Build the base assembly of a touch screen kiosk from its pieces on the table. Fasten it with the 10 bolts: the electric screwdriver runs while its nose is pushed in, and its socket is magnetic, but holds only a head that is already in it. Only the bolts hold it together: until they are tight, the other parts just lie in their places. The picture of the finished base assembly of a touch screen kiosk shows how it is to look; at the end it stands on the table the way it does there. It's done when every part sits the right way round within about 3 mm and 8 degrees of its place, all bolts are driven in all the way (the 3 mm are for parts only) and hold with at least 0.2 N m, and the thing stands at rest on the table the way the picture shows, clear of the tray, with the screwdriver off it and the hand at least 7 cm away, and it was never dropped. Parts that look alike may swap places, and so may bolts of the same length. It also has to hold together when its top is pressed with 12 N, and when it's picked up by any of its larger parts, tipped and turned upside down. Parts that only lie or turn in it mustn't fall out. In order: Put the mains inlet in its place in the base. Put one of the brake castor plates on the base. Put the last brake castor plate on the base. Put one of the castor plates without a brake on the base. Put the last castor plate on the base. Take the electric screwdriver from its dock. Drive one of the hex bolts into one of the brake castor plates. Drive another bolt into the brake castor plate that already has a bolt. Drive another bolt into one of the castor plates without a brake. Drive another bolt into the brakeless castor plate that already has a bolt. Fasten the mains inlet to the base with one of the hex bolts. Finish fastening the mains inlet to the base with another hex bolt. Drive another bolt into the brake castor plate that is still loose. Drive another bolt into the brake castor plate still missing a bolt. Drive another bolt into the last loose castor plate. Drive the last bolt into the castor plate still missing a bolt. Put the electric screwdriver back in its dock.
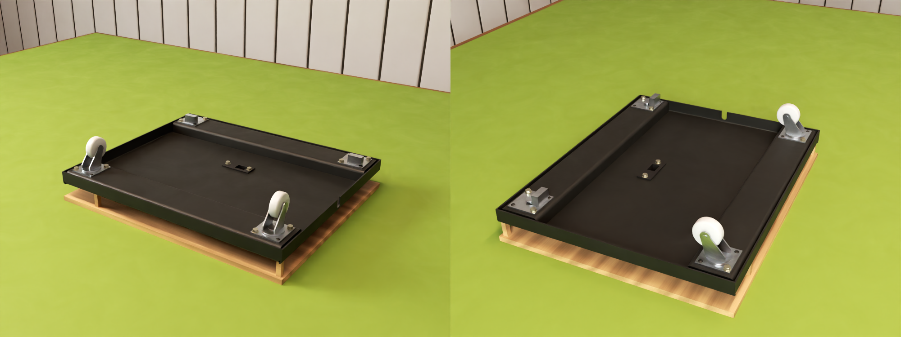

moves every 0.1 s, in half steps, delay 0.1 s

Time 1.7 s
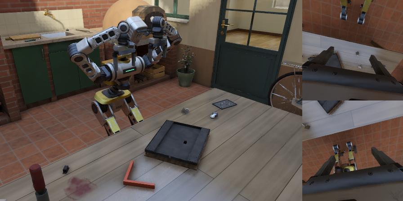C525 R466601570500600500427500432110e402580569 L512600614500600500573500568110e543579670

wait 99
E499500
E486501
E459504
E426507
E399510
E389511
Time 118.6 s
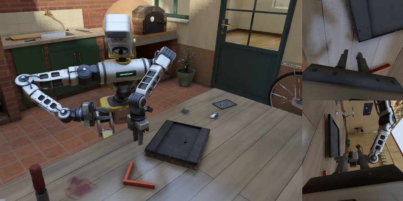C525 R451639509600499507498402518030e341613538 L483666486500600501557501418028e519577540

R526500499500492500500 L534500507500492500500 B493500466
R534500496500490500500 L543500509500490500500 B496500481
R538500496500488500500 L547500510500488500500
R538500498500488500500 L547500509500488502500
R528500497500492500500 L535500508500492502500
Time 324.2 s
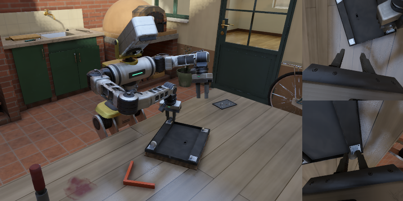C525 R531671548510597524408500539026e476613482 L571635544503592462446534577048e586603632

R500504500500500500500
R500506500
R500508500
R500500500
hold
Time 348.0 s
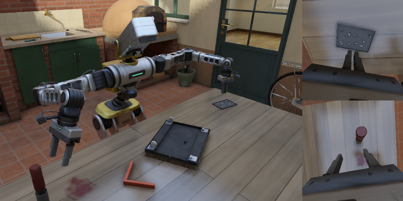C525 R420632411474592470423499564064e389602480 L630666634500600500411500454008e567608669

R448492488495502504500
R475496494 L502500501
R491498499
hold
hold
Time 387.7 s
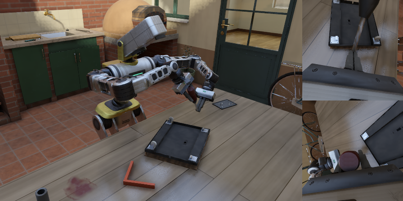C525 R558631536559580508434555449035e473596481 L569660553458572445420499561002e578616654

R497504499527566535500
R498502501517546522500
R498502501508524509500 L500498500
hold
hold
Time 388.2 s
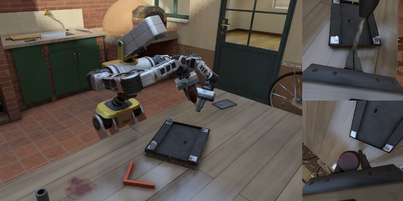C525 R557631536542591501409542491035e481592488 L569660553458572445420499561002e577616654

R501500502500500500500
R501500502
hold
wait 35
L499500498500500500515
L499500498500500500512
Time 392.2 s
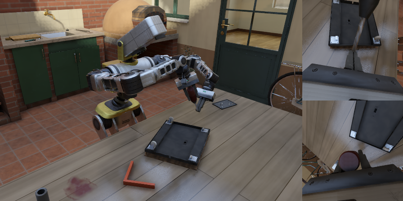C525 R557631536541591501409541492035e481592489 L569660553458572445420499561002e577616654

hold
hold
L502500503
L506498510
R501496497500498500500 L517500522502500499497
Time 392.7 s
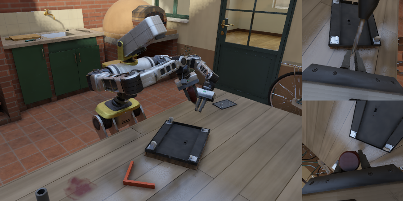C525 R558632536541591501409541492035e481592489 L569660553458572445421499561014e577616654

R500488493497494499500 L533506543509494499507
R504486488493484500500 L546514561516490499500
R517494486482462497500 L556518573523484499500
R531506485475442497500 L561520580528482499500
R536512486469434496500 L561520584527480497500
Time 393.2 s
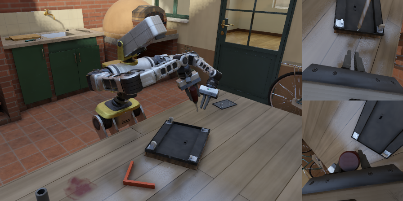C525 R560630533542591501414540469035e481592489 L580662568463579452415492553011e574612660

R536510486467430497500 L558522584526480495503
R536508486467428497500 L558522584527480494500
R537508483469430496500 L559522581527478494495
R537508483468430494500 L559520581525478494500e487496513
R535508485466430496500e514504515 L559520581525478494500
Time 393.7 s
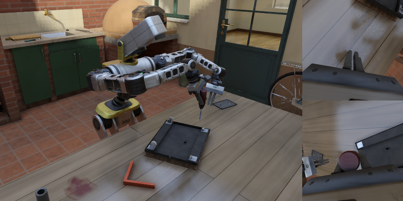C525 R570633529543590502449526418035e485594492 L595668588473590465407486535007e569607666

R536508486467432497500 L559520581525478491500e492496510
R532510487472438497500 L557522582525478491500
R521518491480458499500 L557522582522476490500
R511516495489478498500 L559518581522476490500
L560518578521476489500
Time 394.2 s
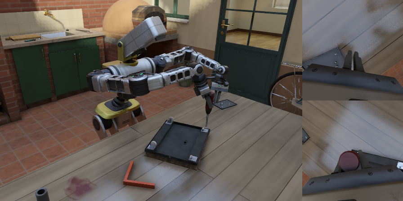C525 R578637526544590503502502400035e489597496 L611673610486597481401487511007e566606668

R500502500 L557518575520478487500
R498498501500500500500 L553516568519480488500
L545512559515482490500
R500498500 L533508543510488494500
L522504531506492494500
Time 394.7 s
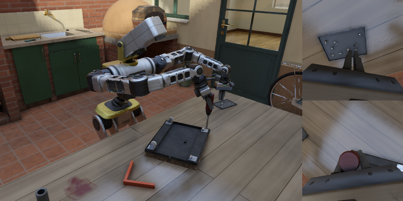C525 R579638526544590503506501400035e489598496 L625678629497600497401497490007e567606668

hold
L503500505502498499500
hold
hold
hold
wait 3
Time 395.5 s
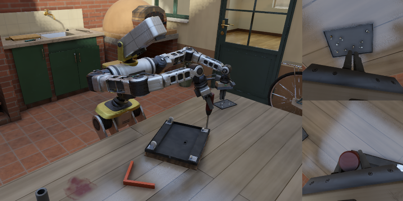C525 R579638526544590503506501400035e489598496 L628678633500600499401500486007e567606668

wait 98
R499500498
R498502497
R498502494
R498504494
R498504494
R498504494
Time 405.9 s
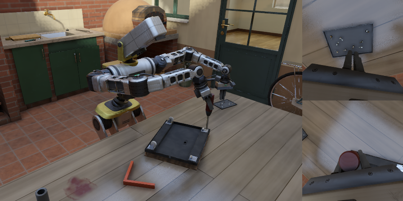C525 R579639525544590503506501400035e488598495 L628678633500600499401500486007e567606668

R500504496
R499504498
R499504498
R499504498
R500504500
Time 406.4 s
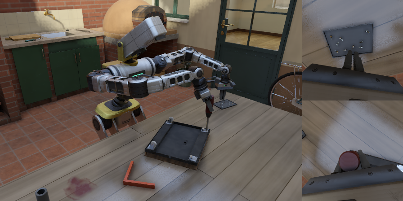C525 R579641524544590503506501400035e488599494 L628678633500600499401500486007e567606668

R500506500
hold
R500508500
R500498500
hold
hold
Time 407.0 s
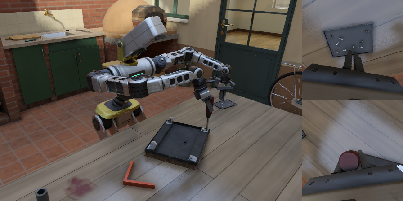C525 R578641524544590503506501400035e488599494 L628678633500600499401500486007e567606668

hold
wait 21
R503502501501500502500
R506502501
R506502501
hold
